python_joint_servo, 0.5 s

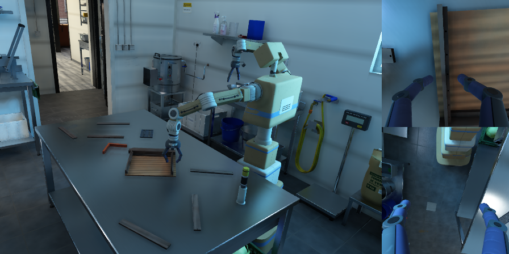R joints 145 -6 -124 66 -84 64 58, 395 -108 441, 0 0 -100, 0 100 0, 126, tips 0 -74 146, 0 74 147. L joints 82 76 -119 54 -57 19 -60, 252 686 44, 0 0 -100, 70 72 -1, 45, tips 0 31 146, 0 -30 147. Torso joints 516. Base. Camera -840 1794 894, 61 -70 -37, -74 -67 7
right.servo_j([2.527, -0.102, -2.171, 1.154, -1.472, 1.111, 1.004])
right.gripper.move(0.126)
right.move_thumb(0.000, -0.074, 0.146)
right.move_index(0.000, 0.074, 0.147)
left.servo_j([1.432, 1.331, -2.070, 0.947, -0.998, 0.330, -1.046])
left.gripper.move(0.045)
left.move_thumb(0.000, 0.031, 0.146)
left.move_index(0.000, -0.030, 0.147)
torso.move(0.516)
base.move(0.000, 0.000, 0.000)

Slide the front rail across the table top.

left.servo_j([1.359, 1.305, -2.070, 0.921, -0.928, 0.358, -1.016])
